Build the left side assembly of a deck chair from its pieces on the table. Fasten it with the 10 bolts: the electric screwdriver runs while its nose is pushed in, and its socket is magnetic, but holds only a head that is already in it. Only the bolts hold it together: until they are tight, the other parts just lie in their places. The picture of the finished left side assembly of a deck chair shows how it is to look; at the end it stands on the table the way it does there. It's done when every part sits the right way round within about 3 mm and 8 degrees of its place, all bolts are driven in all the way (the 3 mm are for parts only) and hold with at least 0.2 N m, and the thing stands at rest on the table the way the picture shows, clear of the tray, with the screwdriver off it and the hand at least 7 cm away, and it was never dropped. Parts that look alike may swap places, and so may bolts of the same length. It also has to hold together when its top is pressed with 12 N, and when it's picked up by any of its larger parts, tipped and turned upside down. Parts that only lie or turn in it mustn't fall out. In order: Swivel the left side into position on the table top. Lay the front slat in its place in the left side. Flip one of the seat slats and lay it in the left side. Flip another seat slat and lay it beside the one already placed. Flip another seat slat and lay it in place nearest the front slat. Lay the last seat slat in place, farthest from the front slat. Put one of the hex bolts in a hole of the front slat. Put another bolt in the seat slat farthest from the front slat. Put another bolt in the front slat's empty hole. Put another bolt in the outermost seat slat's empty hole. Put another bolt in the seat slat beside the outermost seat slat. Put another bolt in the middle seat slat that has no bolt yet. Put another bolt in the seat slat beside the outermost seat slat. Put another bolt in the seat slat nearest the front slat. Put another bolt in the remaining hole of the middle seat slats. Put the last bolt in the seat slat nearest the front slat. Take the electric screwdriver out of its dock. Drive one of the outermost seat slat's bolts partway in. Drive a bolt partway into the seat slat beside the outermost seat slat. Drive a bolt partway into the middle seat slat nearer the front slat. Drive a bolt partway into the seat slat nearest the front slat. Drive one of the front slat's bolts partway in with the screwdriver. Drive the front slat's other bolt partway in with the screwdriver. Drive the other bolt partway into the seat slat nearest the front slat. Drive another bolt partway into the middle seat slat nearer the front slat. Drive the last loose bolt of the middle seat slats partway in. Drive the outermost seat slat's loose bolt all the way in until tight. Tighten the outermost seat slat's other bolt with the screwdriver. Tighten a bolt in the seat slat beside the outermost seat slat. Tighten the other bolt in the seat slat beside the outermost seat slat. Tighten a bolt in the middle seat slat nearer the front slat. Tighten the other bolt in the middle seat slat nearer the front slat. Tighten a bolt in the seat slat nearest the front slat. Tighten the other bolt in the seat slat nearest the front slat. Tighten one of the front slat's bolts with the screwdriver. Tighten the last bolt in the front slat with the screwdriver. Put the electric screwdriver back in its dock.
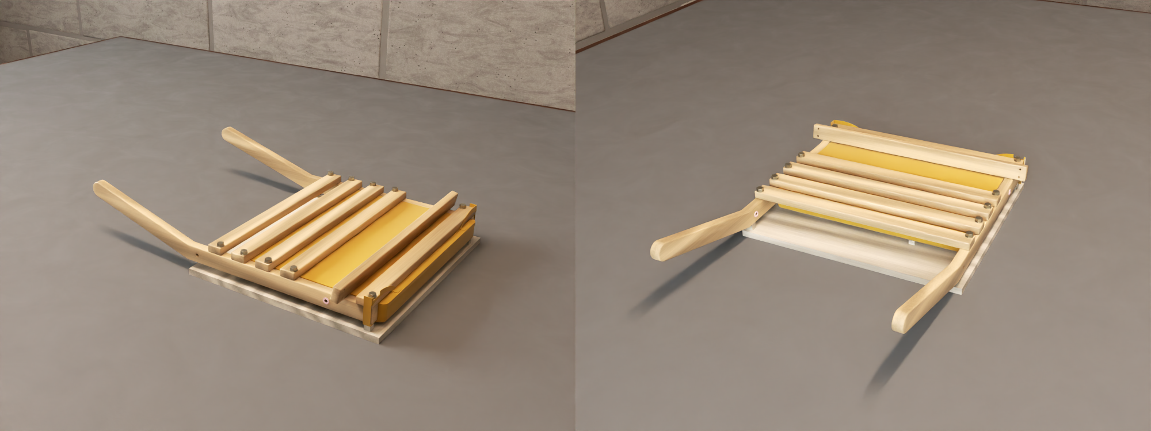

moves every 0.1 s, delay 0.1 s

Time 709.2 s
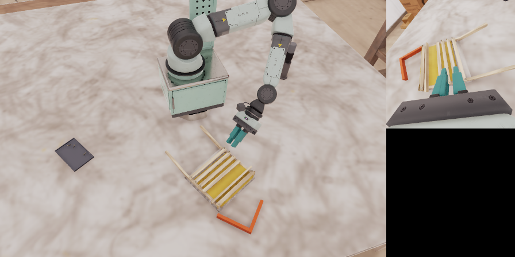C552 R534721401445565447438511577015e578629492

R482462470493508490500
R480463471493508490500
R478465472493508489503
R474466472493509489500
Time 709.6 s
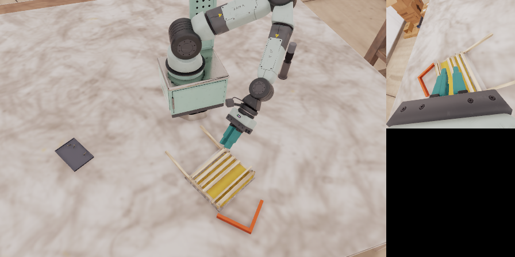C552 R527707390449568447449525582015e575617483

R471468472493509489500
R469471473493509488496
R471476477494508489500
R477483483496507492500
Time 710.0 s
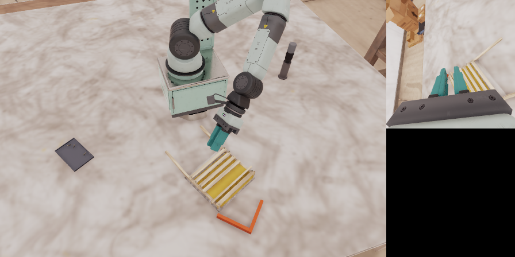C552 R513693377455572447468543585014e562599467

R477486485496506493500
R472486484495507492500
R465485483494509490500
R461485483494510488500
